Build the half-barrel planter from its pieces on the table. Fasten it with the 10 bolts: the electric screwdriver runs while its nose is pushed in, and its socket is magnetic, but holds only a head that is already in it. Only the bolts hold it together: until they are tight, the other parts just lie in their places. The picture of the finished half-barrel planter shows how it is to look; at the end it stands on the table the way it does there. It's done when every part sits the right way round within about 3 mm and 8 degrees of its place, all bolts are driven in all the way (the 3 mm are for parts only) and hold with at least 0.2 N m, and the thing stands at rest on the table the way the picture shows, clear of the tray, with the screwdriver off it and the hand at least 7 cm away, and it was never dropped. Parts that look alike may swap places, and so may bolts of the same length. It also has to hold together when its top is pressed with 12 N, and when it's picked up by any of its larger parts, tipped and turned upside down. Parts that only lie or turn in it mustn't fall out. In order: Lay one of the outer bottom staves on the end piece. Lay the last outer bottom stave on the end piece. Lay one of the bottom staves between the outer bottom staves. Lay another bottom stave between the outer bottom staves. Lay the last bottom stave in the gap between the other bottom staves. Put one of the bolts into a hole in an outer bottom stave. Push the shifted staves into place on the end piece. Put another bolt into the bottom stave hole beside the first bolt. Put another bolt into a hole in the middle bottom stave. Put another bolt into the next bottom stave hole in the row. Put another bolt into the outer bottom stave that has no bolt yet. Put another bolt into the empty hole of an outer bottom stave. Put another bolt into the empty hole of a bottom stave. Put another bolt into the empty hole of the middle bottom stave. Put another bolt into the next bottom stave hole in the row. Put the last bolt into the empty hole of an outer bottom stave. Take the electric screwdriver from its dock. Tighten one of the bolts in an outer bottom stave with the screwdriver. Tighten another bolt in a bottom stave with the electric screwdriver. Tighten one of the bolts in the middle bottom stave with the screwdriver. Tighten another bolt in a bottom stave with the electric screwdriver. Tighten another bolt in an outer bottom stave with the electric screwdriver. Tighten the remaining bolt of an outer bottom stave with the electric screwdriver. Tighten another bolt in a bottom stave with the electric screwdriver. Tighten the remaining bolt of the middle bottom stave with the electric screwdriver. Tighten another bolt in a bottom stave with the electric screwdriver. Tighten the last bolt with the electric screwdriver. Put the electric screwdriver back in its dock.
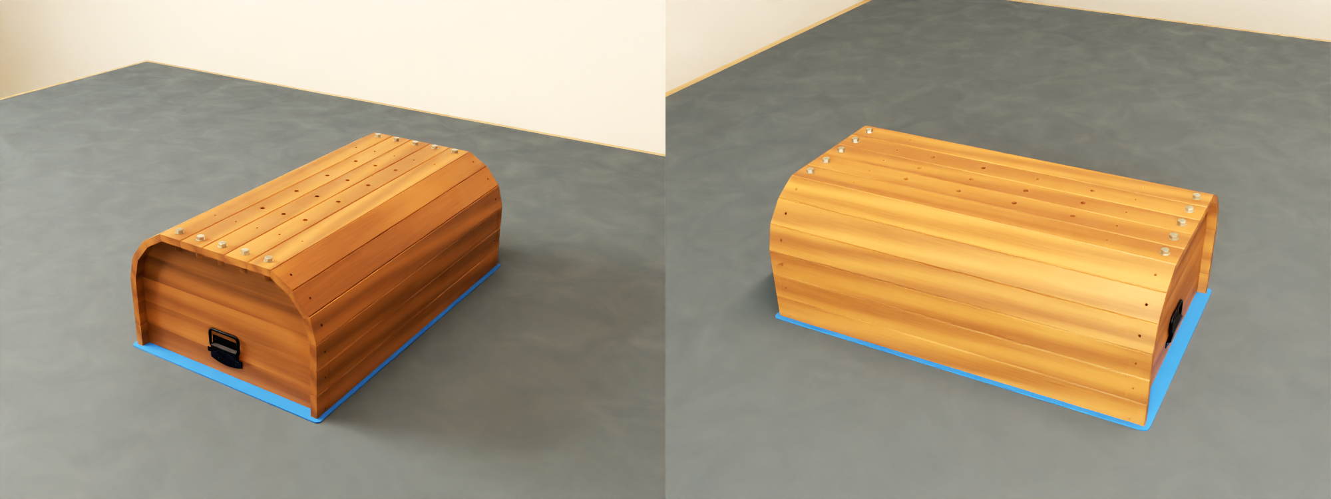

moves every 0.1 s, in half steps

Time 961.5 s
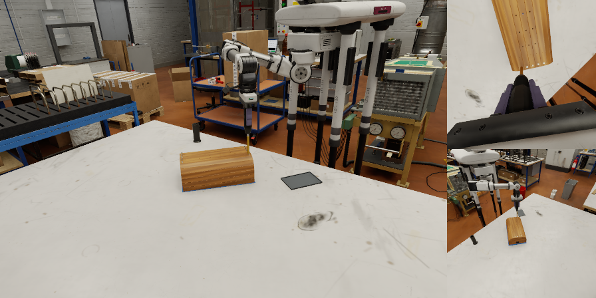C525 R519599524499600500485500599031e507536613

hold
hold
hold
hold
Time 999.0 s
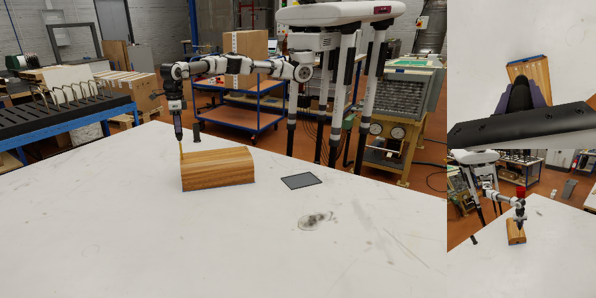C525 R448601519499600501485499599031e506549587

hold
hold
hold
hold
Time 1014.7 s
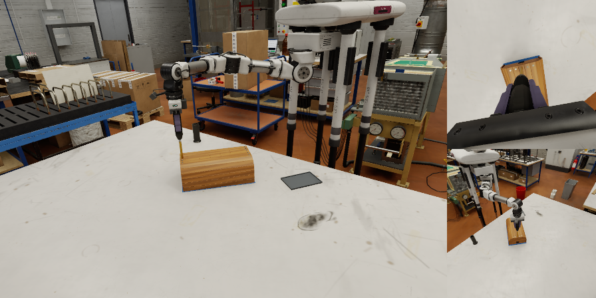C525 R447602524499600501485499599031e505549593

R498484501
R498478505
R500470513
R499480525
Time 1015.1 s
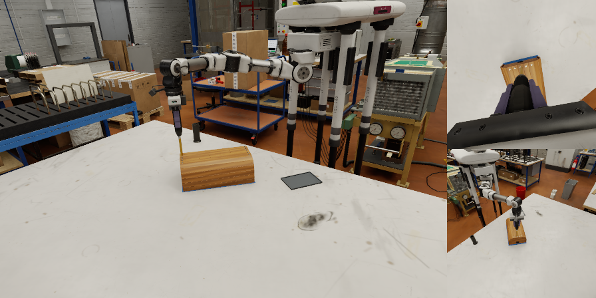C525 R447598526499600501485499599031e505547594

R497494530
R497506521
R500506509
R503506501
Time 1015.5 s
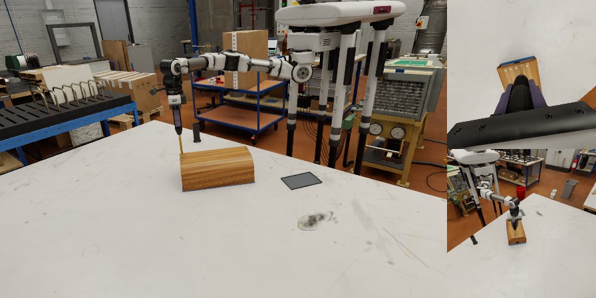C525 R446599529499600501485499599031e504547598

R501504502
R499504503
R498504501
R500504500
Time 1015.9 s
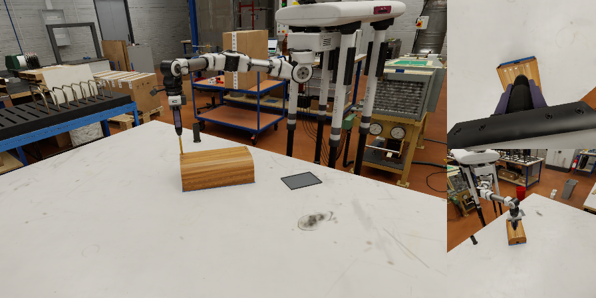C525 R446599530500600500485500599031e504548599

hold
hold
hold
hold
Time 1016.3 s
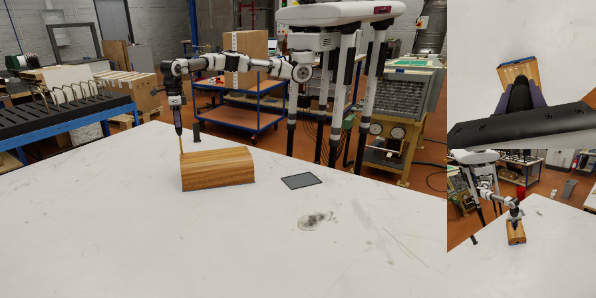C525 R446599530499600500485500599031e504548599

hold
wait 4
R500506500
R499508503
R499510503
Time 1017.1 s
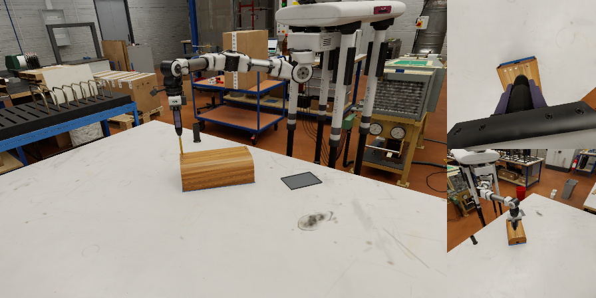C525 R446600530499600500485500599031e504548599

R499512503
R500512500
hold
hold
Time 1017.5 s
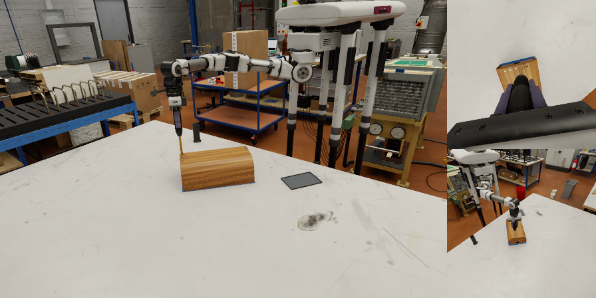C525 R446600530499600500485499599031e504548599

hold
R500504500
R500498500
R500494500
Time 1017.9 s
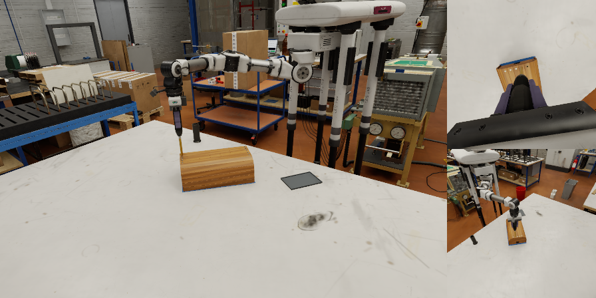C525 R446600530499600500485500599031e504548599

hold
hold
hold
R500498500
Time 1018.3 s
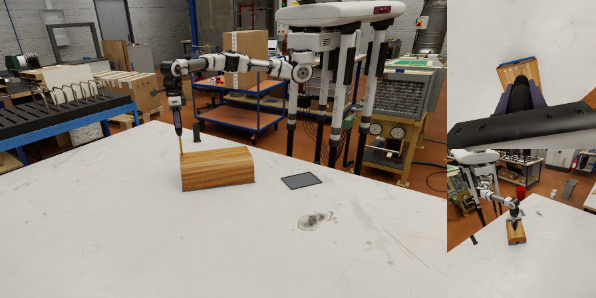C525 R446600530499600500485500599031e504548599

hold
hold
hold
hold
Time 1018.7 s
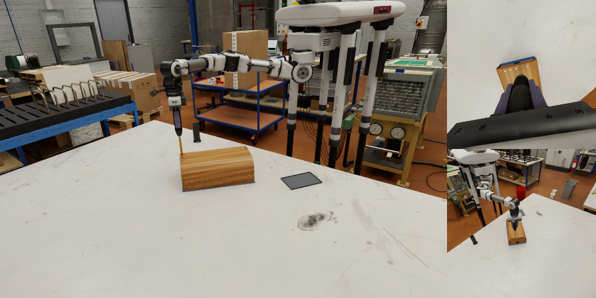C525 R446600530499600500485500599031e504548599

hold
hold
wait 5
R500500500
R501502502
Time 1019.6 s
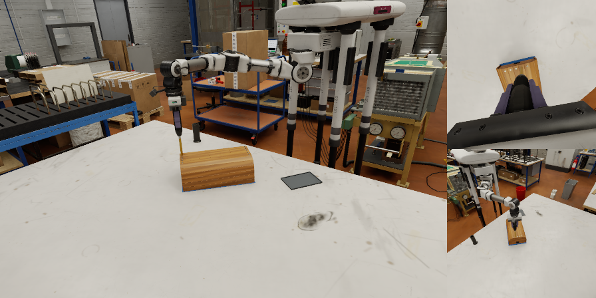C525 R446600529499600500485500599031e504548598

R501504502
R500508500
R500512500
R500512500
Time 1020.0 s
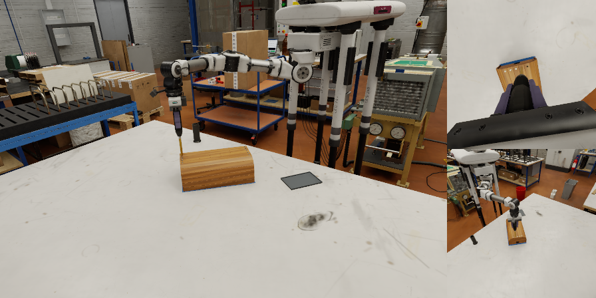C525 R446601530499600500485500599031e504548599

hold
R498510501
hold
hold
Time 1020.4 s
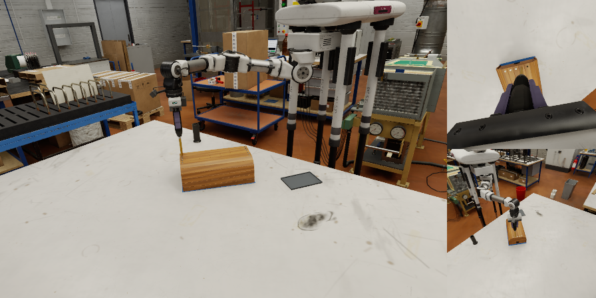C525 R446601530499600500485500599031e504548599

hold
R500510500
hold
hold
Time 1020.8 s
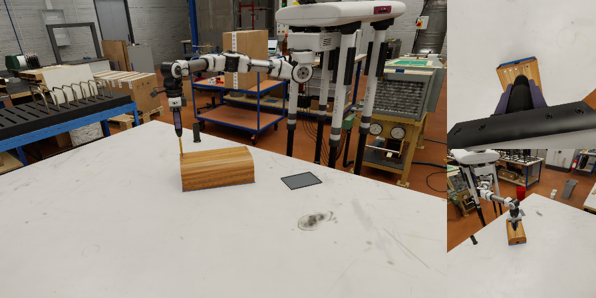C525 R446601530499600500485500599031e504548599

hold
hold
hold
hold
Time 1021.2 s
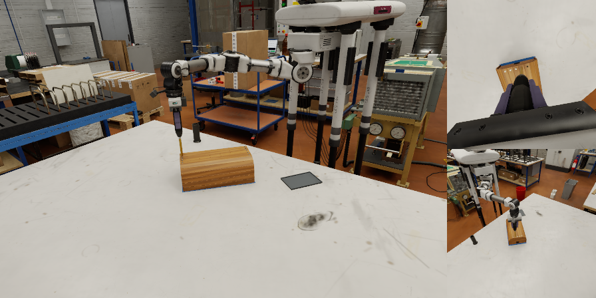C525 R446601530499600500485500599031e504548599

hold
hold
hold
hold
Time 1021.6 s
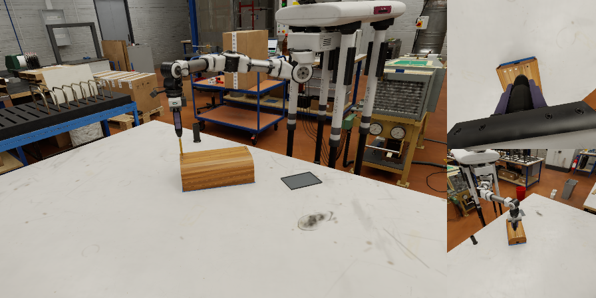C525 R446601530499600500485500599031e504548599

R500510500
hold
hold
hold
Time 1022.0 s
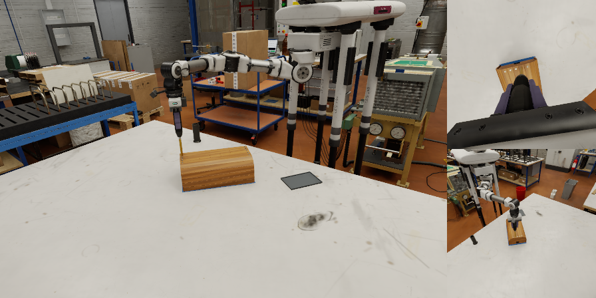C525 R446601530499600500485500599031e504548599

R500510500
hold
hold
hold
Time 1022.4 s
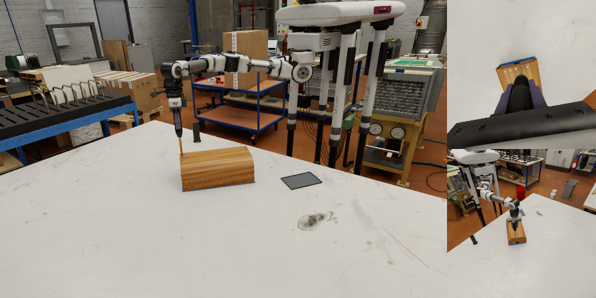C525 R446601530499600500485500599031e504549599

hold
R500510500
hold
hold
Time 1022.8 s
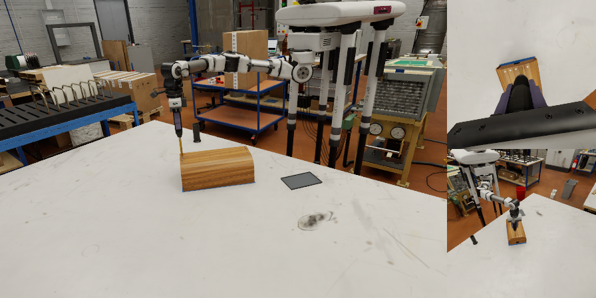C525 R446602530499600500485500599031e504549599

hold
hold
R500510500
hold
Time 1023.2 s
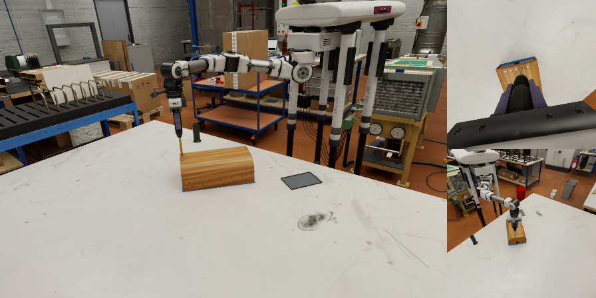C525 R446602530499600500485500599031e504549599

hold
hold
R500510500
hold
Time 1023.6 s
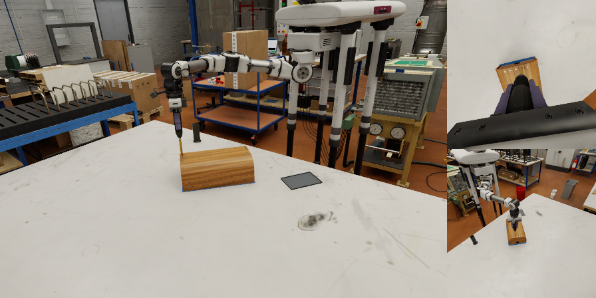C525 R446602530499600500485500599031e504549599

hold
hold
hold
R500510500
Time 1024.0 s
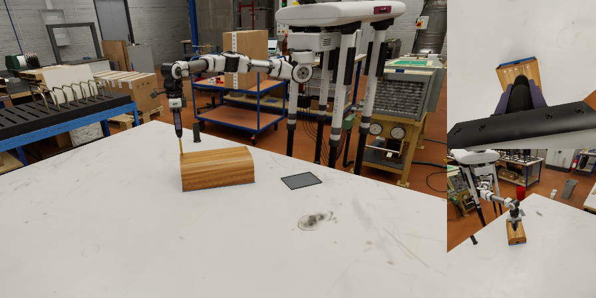C525 R446602530499600500485500599031e504549599

hold
hold
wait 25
R500508500
R500496500
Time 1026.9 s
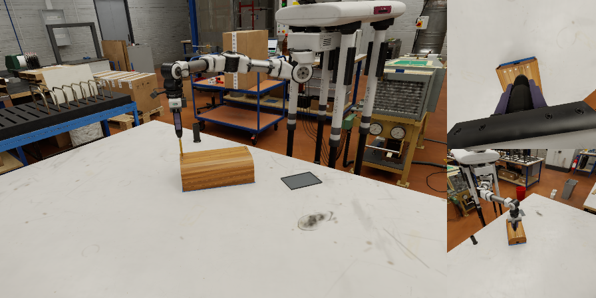C525 R446602530499600500485500599031e504549599

R498484501
R498478505
R499472512
R499478525
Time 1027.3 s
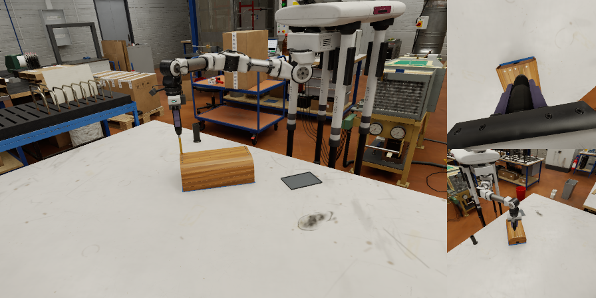C525 R446598531499600501485499599031e504547599

R495492531
R496504524
R498508510
R501506502
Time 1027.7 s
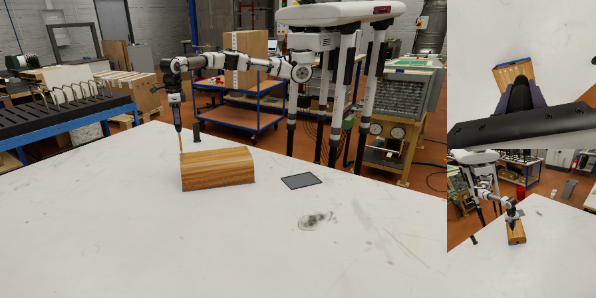C525 R445598535499600500485499599031e504547603

R500504500
R500504500
R500504500
R502502499
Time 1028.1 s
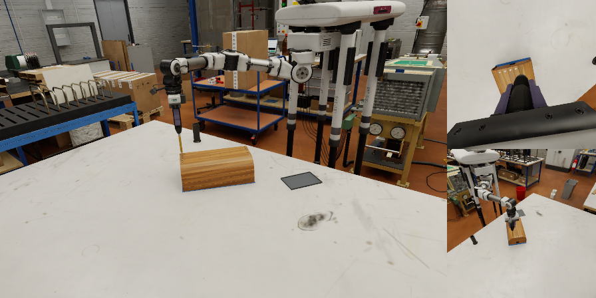C525 R445599535500600501485499599031e504547603

R502504499
hold
hold
hold
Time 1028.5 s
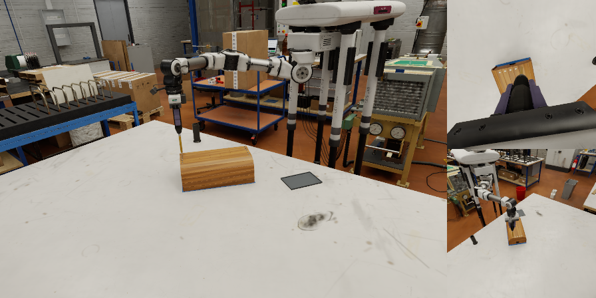C525 R445599535499600501485499599031e504547604

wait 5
R500506500
R500508500
R500510500
R500512500
R500512500
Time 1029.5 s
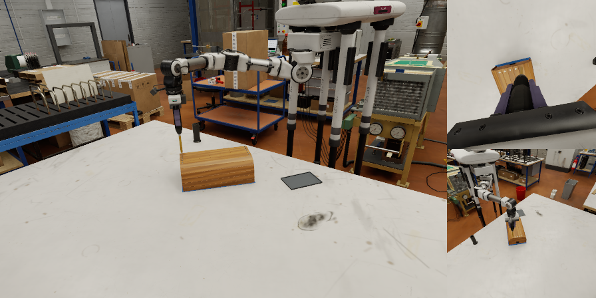C525 R445600535499600501485499599031e504547604

hold
hold
R497510499
R496506502
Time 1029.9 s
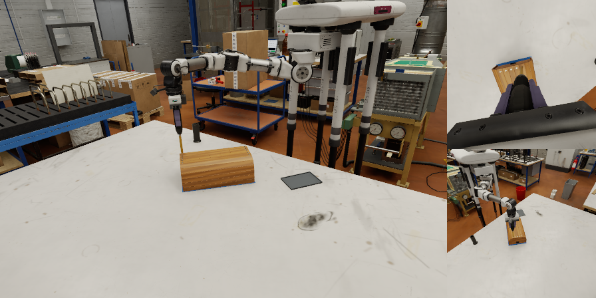C525 R445600535499600500485500599031e504548604

R498500501
R500498500
R500498500
hold
